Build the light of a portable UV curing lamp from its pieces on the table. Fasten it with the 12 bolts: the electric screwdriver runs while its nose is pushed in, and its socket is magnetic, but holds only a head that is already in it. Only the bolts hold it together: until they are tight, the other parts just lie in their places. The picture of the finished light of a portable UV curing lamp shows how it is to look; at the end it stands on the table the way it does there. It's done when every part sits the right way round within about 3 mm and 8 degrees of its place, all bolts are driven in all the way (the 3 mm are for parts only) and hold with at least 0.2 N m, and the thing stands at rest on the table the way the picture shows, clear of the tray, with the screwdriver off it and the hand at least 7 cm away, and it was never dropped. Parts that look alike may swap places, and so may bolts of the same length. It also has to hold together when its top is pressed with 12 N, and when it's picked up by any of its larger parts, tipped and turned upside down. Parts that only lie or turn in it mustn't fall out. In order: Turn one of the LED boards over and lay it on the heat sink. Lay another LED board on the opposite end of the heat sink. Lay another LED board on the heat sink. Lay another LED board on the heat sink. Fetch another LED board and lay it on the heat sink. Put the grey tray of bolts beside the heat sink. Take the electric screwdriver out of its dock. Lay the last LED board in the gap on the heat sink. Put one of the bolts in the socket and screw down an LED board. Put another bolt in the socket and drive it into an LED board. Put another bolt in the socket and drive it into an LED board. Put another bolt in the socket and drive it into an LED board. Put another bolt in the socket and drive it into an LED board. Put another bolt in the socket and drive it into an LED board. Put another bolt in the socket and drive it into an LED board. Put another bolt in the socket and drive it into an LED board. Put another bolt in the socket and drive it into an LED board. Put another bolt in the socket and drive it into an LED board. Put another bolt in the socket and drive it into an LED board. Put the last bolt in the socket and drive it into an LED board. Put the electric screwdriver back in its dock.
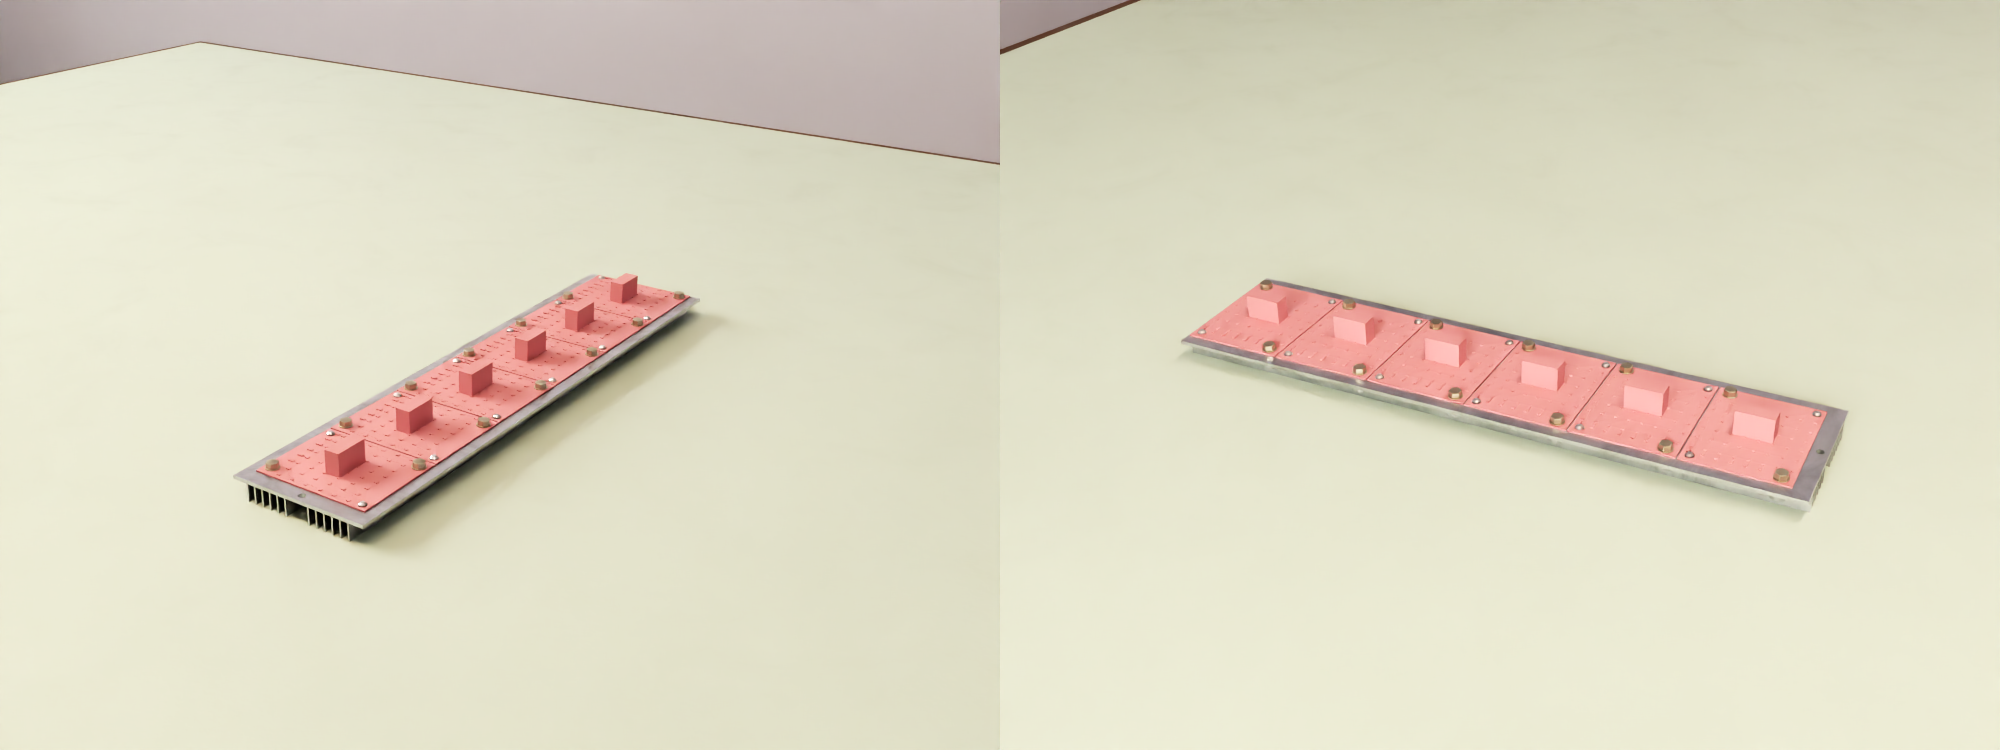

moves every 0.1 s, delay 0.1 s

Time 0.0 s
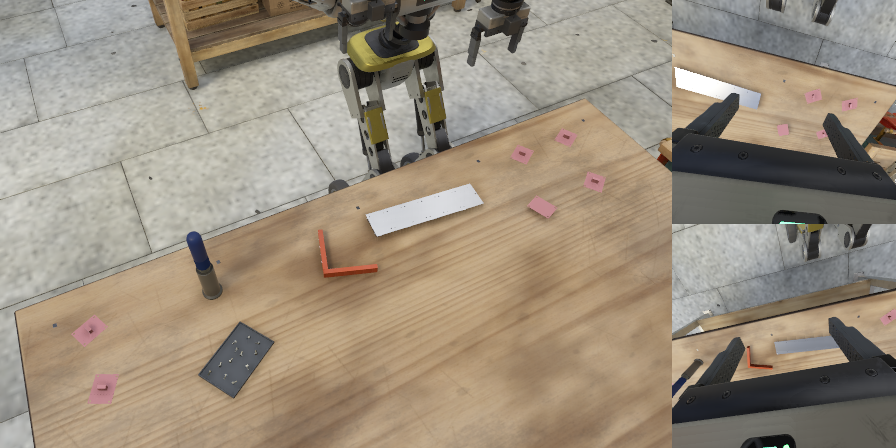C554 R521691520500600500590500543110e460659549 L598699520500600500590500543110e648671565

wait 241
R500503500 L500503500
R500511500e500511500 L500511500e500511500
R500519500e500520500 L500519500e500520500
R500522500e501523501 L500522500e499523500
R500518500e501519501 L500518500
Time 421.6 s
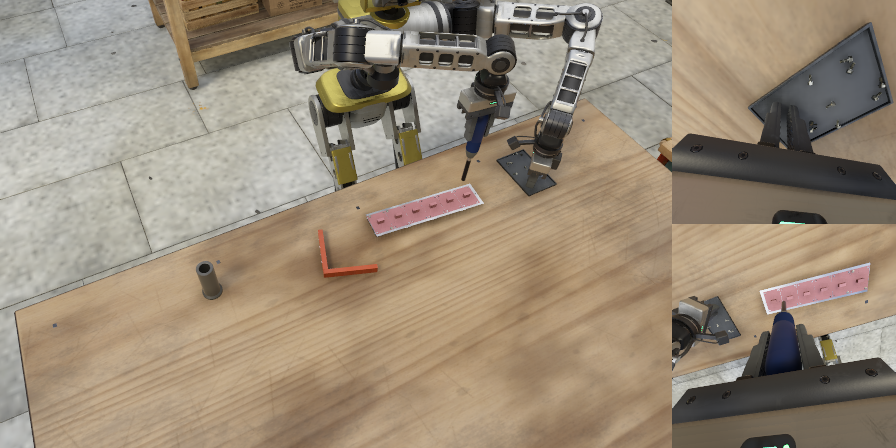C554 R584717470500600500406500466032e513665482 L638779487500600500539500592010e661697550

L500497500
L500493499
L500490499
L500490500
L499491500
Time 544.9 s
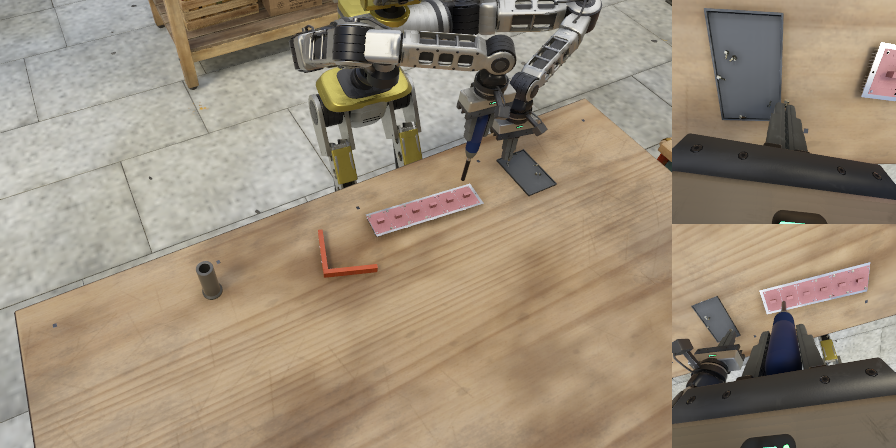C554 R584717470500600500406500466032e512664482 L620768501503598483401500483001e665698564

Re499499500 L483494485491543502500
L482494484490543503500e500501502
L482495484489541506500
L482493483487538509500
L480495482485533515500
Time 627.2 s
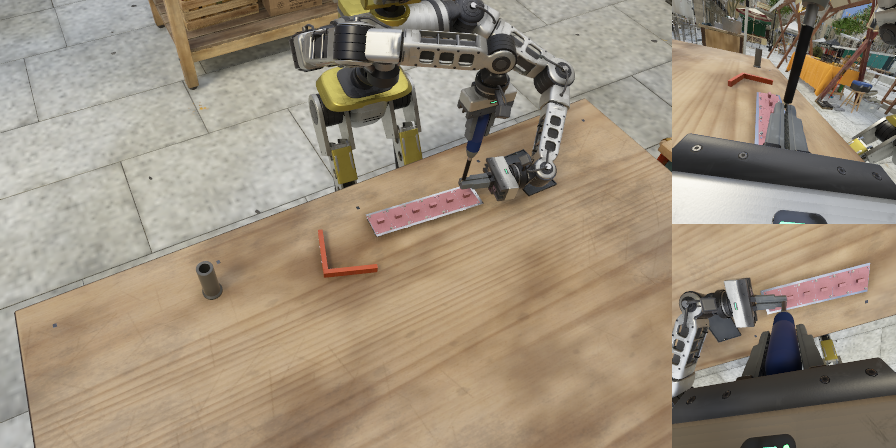C554 R584716470500600500406500466032e513664482 L582758469401500483483500599003e654734544

hold
L501497501
L501496501
L502495501
L501495501
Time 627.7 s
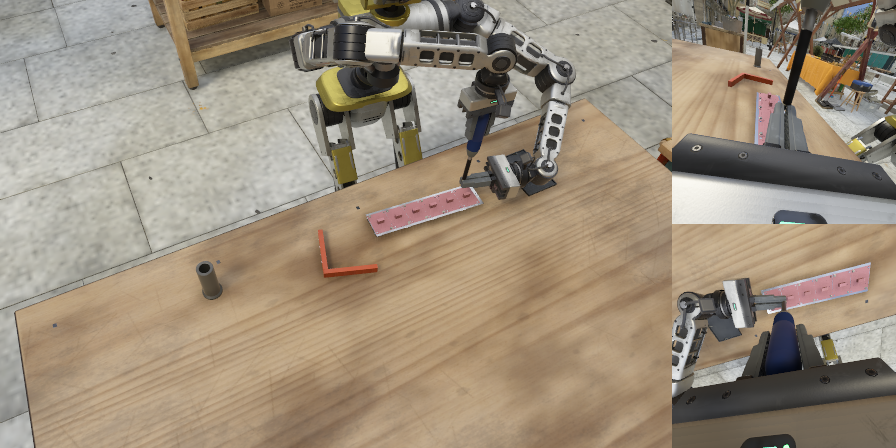C554 R584716470501600500406501466032e513664482 L583757470401501483483500599003e655733545

L500495500
L500495500
hold
L499497500
L499499500
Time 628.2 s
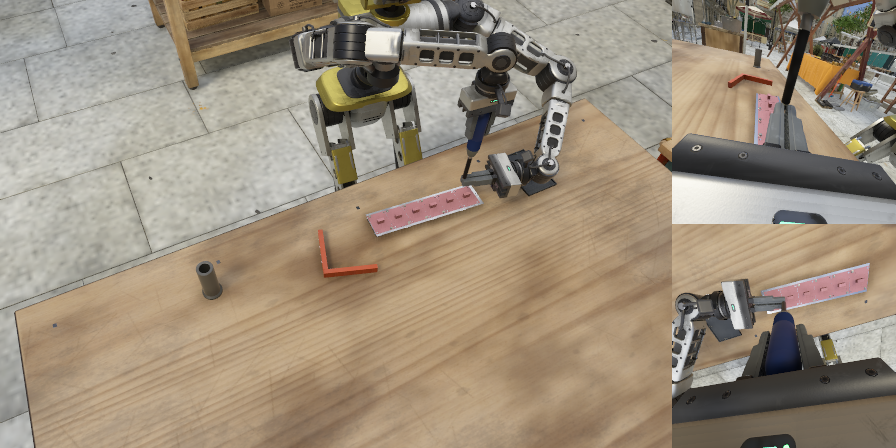C554 R584715470500600500406500466032e513664482 L583755470401501483483500599003e655732545

L500501500
L500501500
L500501500
hold
hold
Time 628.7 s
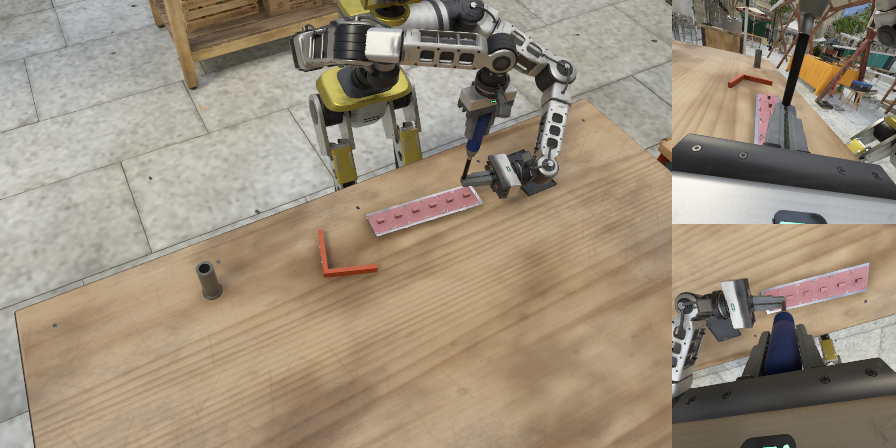C554 R584716470500600500406500466032e513664482 L583756470401500483483500599003e655733545

hold
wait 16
L500500500500500501515
L500500500500500501509
hold
hold
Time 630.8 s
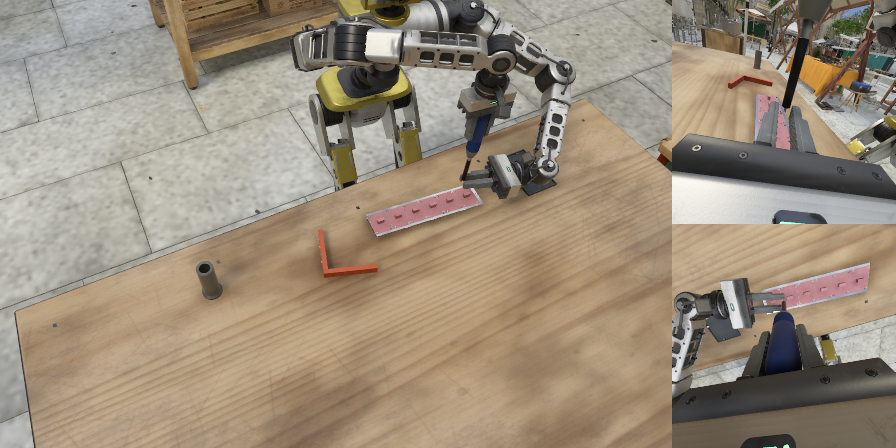C554 R584717470500600500406500466032e513664482 L583756470401499483483500599012e655733545

hold
L501501500
L503502501
L505503501500500498500
L507505501500499497500
R498502501 L505504501
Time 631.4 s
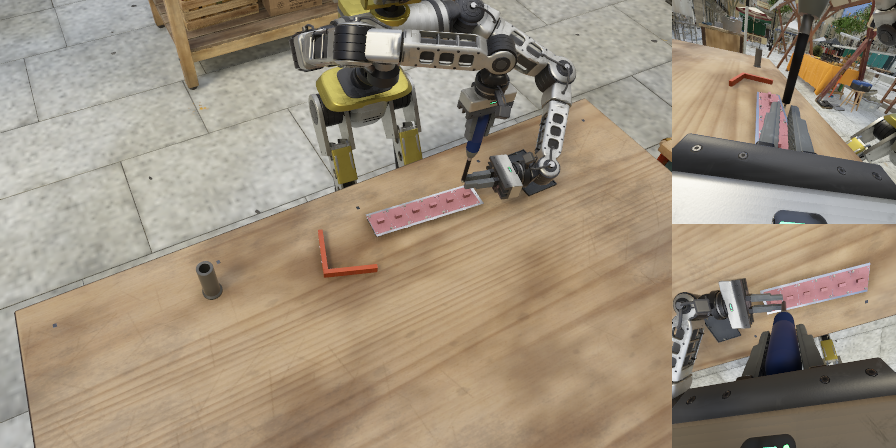C554 R584717470500600500406500466032e513664482 L585757470401501483483500599012e655733545

R495505503 L502503501501500499500
R490511505 L498505501502499494500e504491500
R485517507 L495509501502498487500
R482521508 L492512501503497482500
R480523509 L490513501505497478500
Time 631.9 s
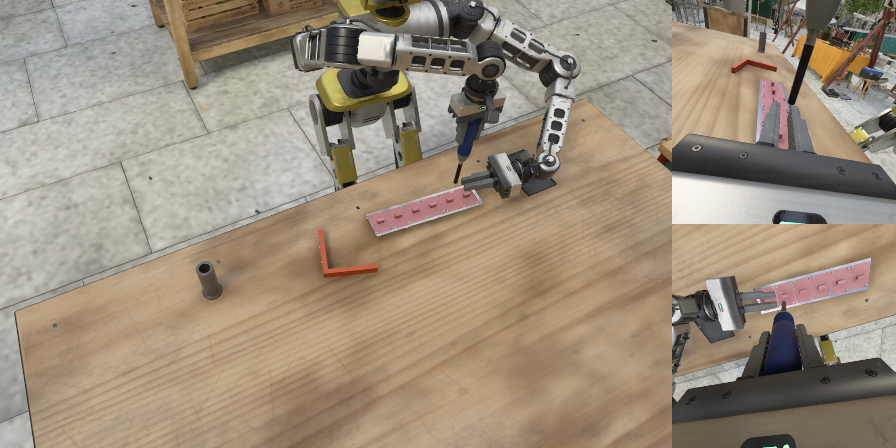C554 R579723473500600500406500466032e508664480 L584760470403515481481500598012e657730546

R483523508 L489514501506497477500
R488520506 L489514500505496478496
R494516504 L491515500504497483500
R497511501 L494515500503498488495
R499507500 L497514500502499493500
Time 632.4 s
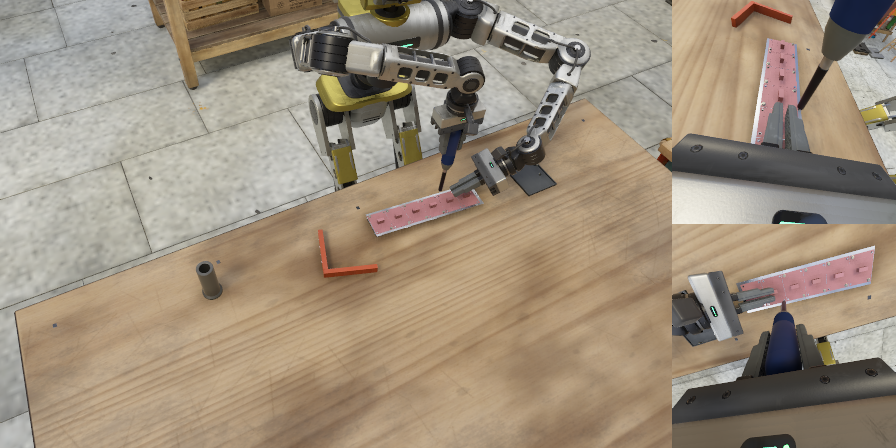C554 R572734476500600500406500466032e501666477 L579768471416550478475500597000e658717543

R500504500 L499511500501500497500
R500502501 L500508500
L500505500
R500499500
L500504501
